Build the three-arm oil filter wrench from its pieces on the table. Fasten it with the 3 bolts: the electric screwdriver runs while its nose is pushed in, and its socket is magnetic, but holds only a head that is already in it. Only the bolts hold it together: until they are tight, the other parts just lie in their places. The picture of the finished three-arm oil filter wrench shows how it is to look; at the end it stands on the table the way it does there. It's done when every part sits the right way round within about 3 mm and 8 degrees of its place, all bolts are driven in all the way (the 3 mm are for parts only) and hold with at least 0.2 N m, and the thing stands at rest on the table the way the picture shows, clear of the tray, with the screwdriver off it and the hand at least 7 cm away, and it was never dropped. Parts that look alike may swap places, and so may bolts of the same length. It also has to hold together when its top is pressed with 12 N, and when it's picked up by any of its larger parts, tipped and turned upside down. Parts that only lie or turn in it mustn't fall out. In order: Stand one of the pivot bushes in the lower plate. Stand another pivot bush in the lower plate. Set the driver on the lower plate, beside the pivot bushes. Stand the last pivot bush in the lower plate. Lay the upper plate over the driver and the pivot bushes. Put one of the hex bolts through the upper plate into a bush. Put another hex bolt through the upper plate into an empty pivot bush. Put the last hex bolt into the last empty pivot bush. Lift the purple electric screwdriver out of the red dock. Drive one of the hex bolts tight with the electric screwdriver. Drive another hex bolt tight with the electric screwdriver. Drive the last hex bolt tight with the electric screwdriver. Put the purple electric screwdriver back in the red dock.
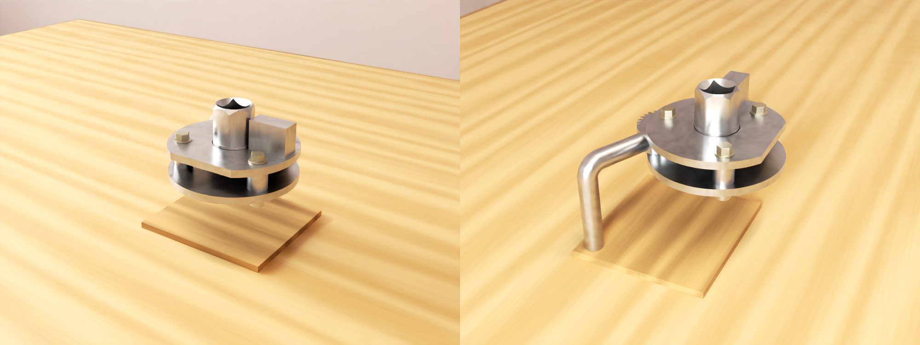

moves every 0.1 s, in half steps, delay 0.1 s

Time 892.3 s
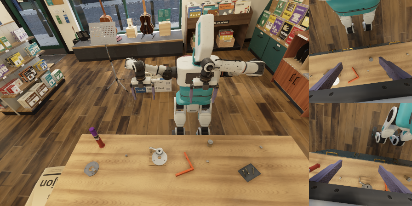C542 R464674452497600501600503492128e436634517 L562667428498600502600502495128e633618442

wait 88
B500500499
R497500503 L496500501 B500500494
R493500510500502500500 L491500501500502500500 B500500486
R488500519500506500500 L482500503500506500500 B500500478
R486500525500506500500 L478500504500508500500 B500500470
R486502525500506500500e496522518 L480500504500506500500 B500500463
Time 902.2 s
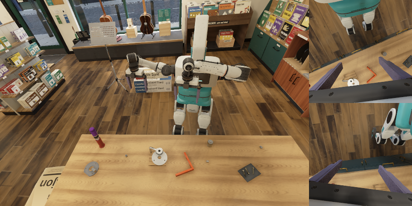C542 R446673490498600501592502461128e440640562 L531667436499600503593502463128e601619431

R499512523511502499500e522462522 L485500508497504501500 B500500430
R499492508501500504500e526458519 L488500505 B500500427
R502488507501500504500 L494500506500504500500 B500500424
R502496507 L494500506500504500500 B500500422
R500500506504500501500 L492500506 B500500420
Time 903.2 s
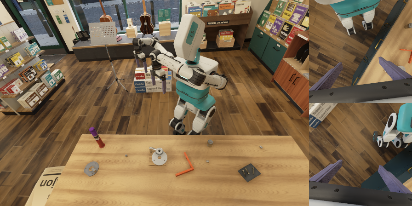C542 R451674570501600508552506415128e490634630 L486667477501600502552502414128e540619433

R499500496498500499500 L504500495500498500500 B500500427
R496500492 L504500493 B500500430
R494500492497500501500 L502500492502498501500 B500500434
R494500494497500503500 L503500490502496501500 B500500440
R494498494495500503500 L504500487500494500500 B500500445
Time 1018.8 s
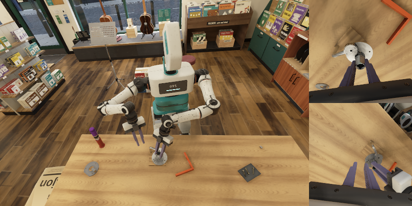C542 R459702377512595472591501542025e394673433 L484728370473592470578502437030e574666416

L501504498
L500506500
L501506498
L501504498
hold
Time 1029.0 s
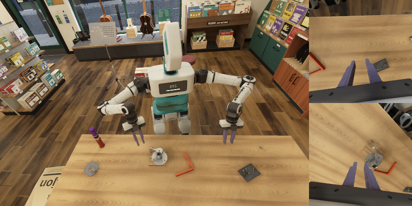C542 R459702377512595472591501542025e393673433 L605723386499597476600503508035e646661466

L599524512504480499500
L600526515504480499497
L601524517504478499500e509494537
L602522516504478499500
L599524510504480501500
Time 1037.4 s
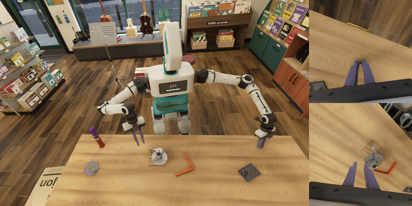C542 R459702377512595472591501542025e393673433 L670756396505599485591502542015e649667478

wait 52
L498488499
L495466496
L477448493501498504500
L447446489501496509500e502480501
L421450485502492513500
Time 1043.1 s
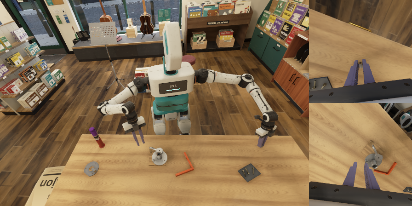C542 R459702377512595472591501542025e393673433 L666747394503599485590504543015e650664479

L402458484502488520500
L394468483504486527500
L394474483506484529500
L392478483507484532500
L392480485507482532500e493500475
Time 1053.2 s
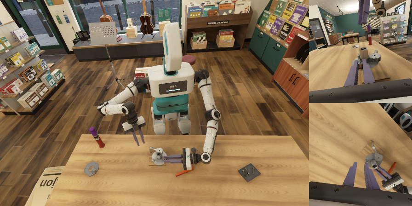C542 R459702377512595472591501542025e394673433 L495738368401516507507500600015e584701429

hold
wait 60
L500488500
L502470501
L503450499
L503434497
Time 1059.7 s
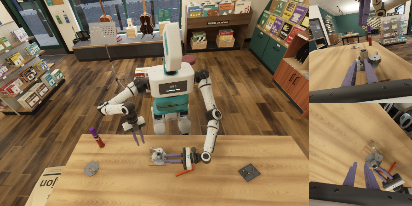C542 R459702377512595472591501542025e394673433 L495735368401516507507500600025e586700429

L501432496
L499442497e521476492
L498462499
hold
hold
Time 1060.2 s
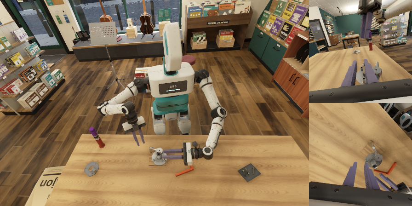C542 R459702377512595472591501542025e393673433 L495719367401516507507500600025e593695428

L501500498
hold
hold
hold
B500500501
R507500498500498500500 L508500501500498500500 B500500511
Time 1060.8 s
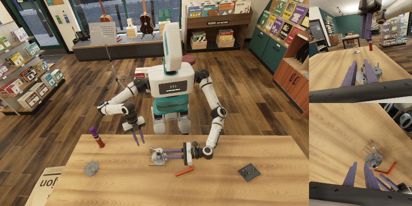C542 R460702377512595472591501542025e394673433 L495719367401515507507500600025e593695428

R524500491500494500500 L526500498500494500500 B500500528
R545500483499490502500 L550500495500490500500 B500500545
R554500481499488502500 L558500497501488503500 B500500553
R542500488500490500500 L544500501501492503500 B500500550
R513498498 L512500502500498500500 B500500539
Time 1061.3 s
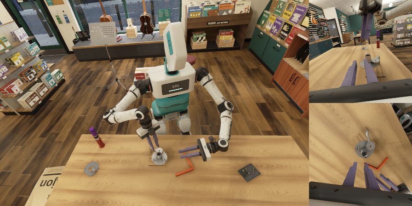C542 R487702368517595475579502561025e409674413 L525719366402515485485500599025e609697443

R480500504498504499500 L478500497500504500500 B500500521
R454500506498512499500 L451500495500510500500
R445500508501512498500 L443500495500512500500
R458500508501508498500 L457500497500510500500
R480500504500504500500 L482500498
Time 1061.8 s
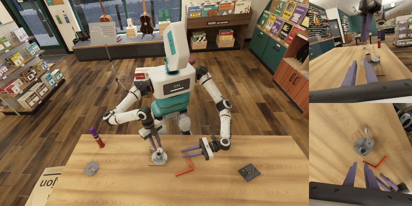C542 R486702368517595475580501560025e411673409 L523719366402515486486500599025e608697447

R495500503 L496500499
hold
R498500499 L498500499
R498500499
hold
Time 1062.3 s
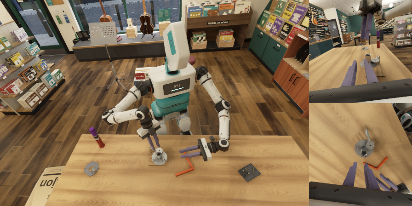C542 R484702369517595475580502559025e409673411 L522719366402515487487500599025e605696445

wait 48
R488504498500502500500
R463508497501504498500
R439516493504514495500
R417524491509530492500
R406528491514548490505
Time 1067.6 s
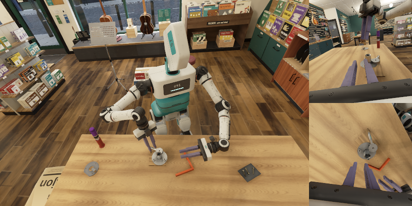C542 R474705368517595475585498552025e399670421 L522719366402515487487500599025e605696445

R402526492516562488500
R402522492517570486500
R402520490517572485500
R401522490517572486500
R399526487519572487500
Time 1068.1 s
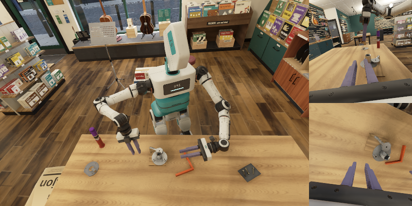C542 R446712365516597480598482491030e387659439 L522719366402515487487500599025e605696445

R399528487519574487500
R402530490516574488500
R404532493516574490500
R404532491518574491500
R403534488518572491504
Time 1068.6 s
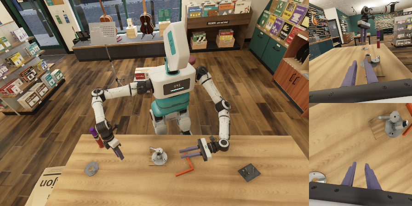C542 R421720363516598485569479431030e385653446 L522719366402515487487500599025e605696445

R402536490516572490500
R403534488516574490500
R406532487517574493500
R408534486516574495500
R403538488514574494500
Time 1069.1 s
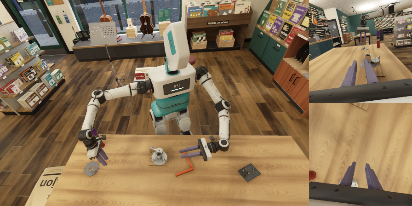C542 R391730360517598491497491400034e386657442 L522719366402515487487500599025e605696445

R404544491514568496500
R411548489511556497500
R432552489509538499500
R458556495504520501500
R478544497501508503500
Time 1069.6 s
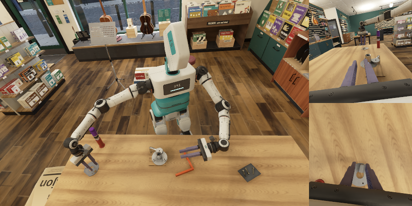C542 R368743359518598493447504415034e392670430 L521719366402515487487500599025e605696445

R490522499
hold
R500502500
hold
R501500498
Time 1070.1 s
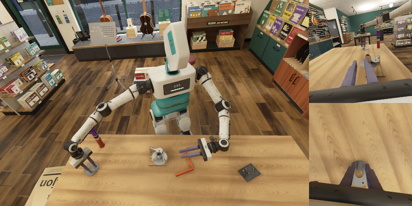C542 R366748359517598493446504416034e393672429 L522719366402515487487500599025e605696445

hold
hold
hold
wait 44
R500510500
R498524499
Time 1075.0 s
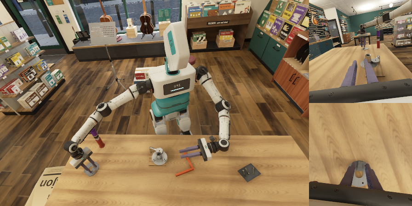C542 R366748358516598493446503416034e393672429 L522719366402515487487500599025e605696445

R498530499
R499526497
R501520498
R500510500
hold
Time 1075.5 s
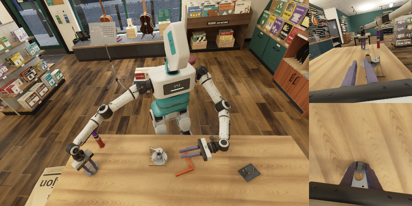C542 R366755358517598493446503416034e395675427 L522719366402515487487500599025e605696445

R500500500
R500500500499500502466
hold
hold
hold
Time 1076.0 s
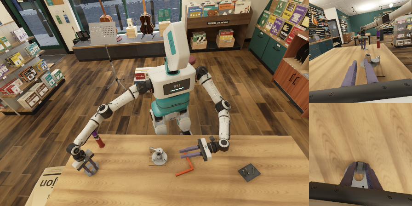C542 R366755358516599493446503416034e395675428 L522719366402515487487500599025e605696445

R500500500
hold
hold
hold
hold
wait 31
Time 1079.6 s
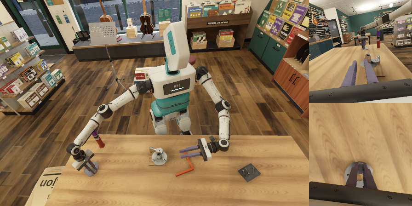C542 R366755358516599493446503416016e395675428 L522719366402515487487500599025e605696445

hold
hold
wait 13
R504486501
R508464501
R527438502500498500500
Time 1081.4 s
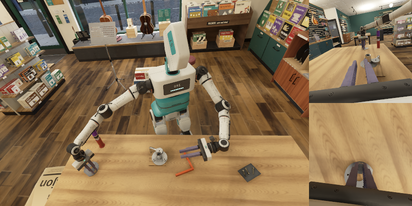C542 R367753358516599493446503416016e393673429 L521719366402515487487500599025e605696445

R555426507500496500500
R574432511500492500500
R582444511500490500500
R589454511501488498500
R591456510501488498500
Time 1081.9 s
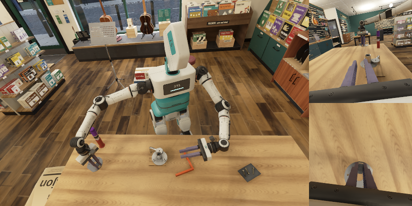C542 R384737361515599494451502413016e387660440 L521719366402515487487500599025e605696445

R593458512501488498500
R591462516500486500500
R593466512500486500500
R592468506501486498500
R595474505501488498500
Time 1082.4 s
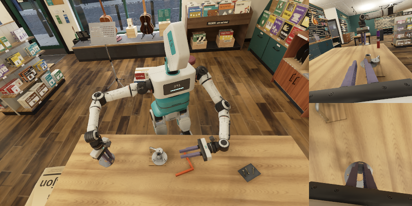C542 R409727364516599496462503407016e387658440 L521719366402515487487500599025e605696445

R598478508500488500500
R601478513500486500500
R603472514500486500500e517526466
R600472515500488500500
R600474515501488498500
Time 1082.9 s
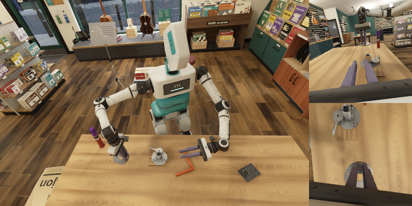C542 R437721367516599498474503403016e391666432 L521719366402515487487500599025e605696445

R600480515501486498500
R599482512500486500500e543532444
R601484513500486500500
R603484512500488500500
R603486514500488500500
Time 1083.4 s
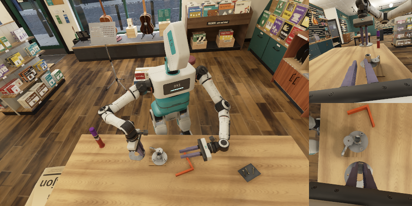C542 R462717370517599500485503401016e400674420 L521719366402515487487500599025e605696445

R599488510500488500500e561504446
R593496511500490500500
R586506508500492500500
R565518508e541510475
R538528506
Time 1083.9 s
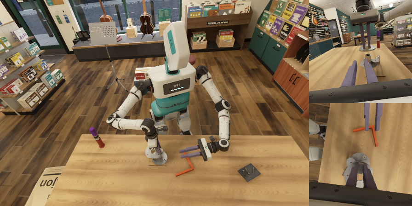C542 R491717373516599502496503400016e420678404 L522719366402515487487500599025e605696445

R516524503
R506512502
hold
R499498502
hold
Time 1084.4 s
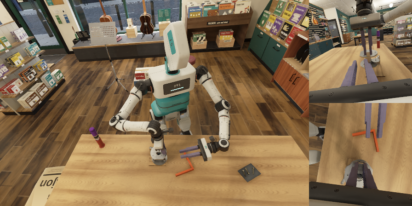C542 R495721373517599502496503400016e421679404 L522719366402515487487500599025e605696445

hold
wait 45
R500498500
R501500498
R503504499500500500500
R502506501
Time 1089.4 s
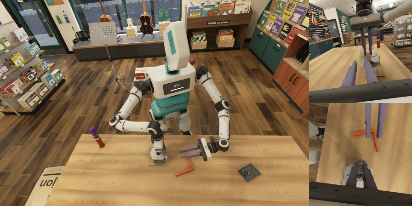C542 R495722373517599502496503400016e421680404 L522719366402515487487500599025e605696445

R499510502
R497516501
R497520501
R500522500
R500520500
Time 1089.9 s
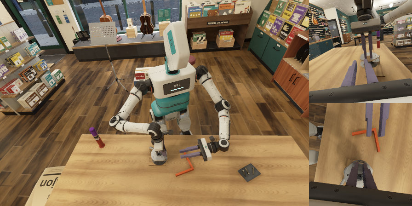C542 R495727373517599502496503400016e420682405 L522719366402515487487500599025e605696445

R499516502
R498510499
R500508500
R500506500
hold
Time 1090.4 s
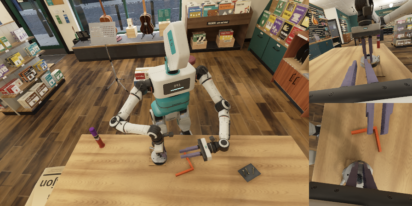C542 R495731373517599502496503400016e420683406 L522719366402515487487500599025e605696445

R499500502
R500500500
R500502500
R502502501
R502500501
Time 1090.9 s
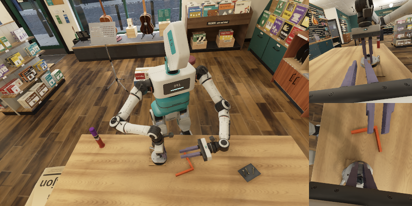C542 R495733373517599502496503400016e420683406 L522719366402515487487500599025e605696445

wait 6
R502502501500500500515
R502502501500500500510
hold
hold
hold
R498500499
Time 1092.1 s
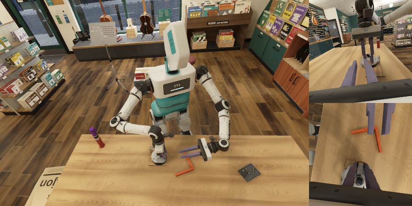C542 R495733373517599502496503400026e420683406 L522719366402515487487500599025e605696445

hold
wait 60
L500498500
R499486502 L500486500
R499470502 L500472500
R497460495 L500456500
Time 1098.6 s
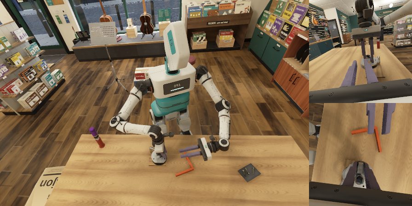C542 R495729373517599502496503400026e420682406 L521716366402515487487500599025e606695445

R492460485 L500446500
R484466465 L500450500
R477474447 L499462502
R477486447 L502476501
R484494459
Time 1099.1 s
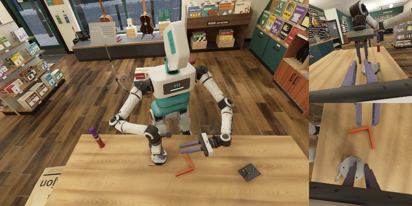C542 R491721364517599502496503400026e421679404 L521705366402515487487500599025e609691445

R490498478
R496498492 L497500501
hold
hold
hold
hold
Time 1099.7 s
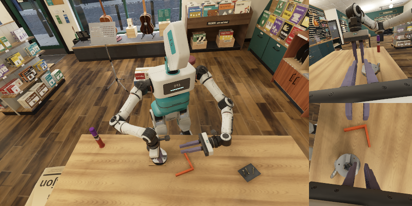C542 R489721360517599502496503400026e422677403 L521705366402515487487500599025e609691445

B500500499
R496500501 L496500499 B500500492
R480500502500504500500 L482500498500504500500 B500500479
R460500506501508498500 L461500498500508500500 B500500464
R448502513501510498500 L448500500500512500500 B500500451
R446502517500512500500 L446500504500512500500 B500500441
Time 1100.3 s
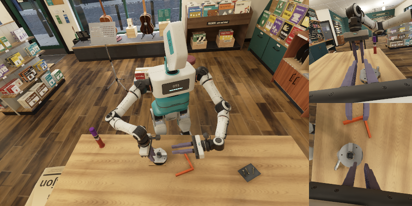C542 R468721366517598500480503402026e406677417 L500705367401514503503500600025e595690432

R453500515500510500500 L455498504500508500500 B500500435
R466498514500508500500 L467500506499506497500 B500500431
R479500512 L479500506499504497500 B500500431
L491500503500502500500 B500500435
R503500497 L505502497500498500500 B500500442
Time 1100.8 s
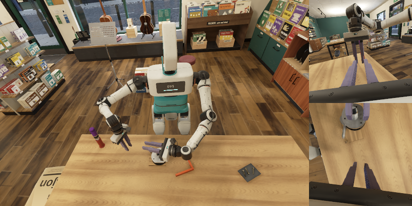C542 R427721387516598494450503413026e384675455 L459705377407515534535500594025e566688412

R516500488502496501500 L518500491500496500500 B500500451
R525500481502494501500 L530500486500494500500 B500500463
R534500473500492500500 L538500480500490500500e554508496 B500500478
R542500465500488500500 L548500475500488500500 B500500492
R545500464500488500500 L550500476500488500500
